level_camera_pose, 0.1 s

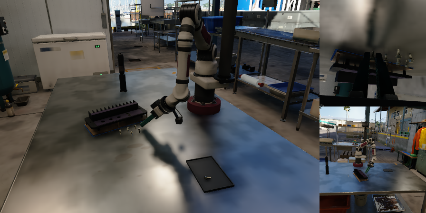R -78 458 876, -63 69 35, -48 0 -88, 11. Camera 480, -1 40 92, 100 2 0
R480615469437569535452500412011

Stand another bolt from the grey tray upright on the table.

R480615469437569535452500412008
